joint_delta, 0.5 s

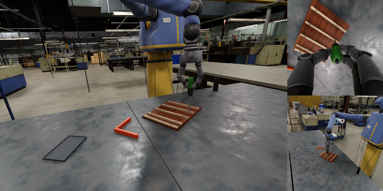R joints 95 37 -118 94 -64 3 87, 796 -240 184, 0 3 -100, 50 86 3, 16, tips 0 -20 176, 15 21 178, -15 15 177. Torso joints 856. Base. Camera 1408 -690 374, -91 27 -31, 30 95 -6

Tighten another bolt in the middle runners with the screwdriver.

R521498484508504514463485t500523490i500476490m500485494 T491 B500500500
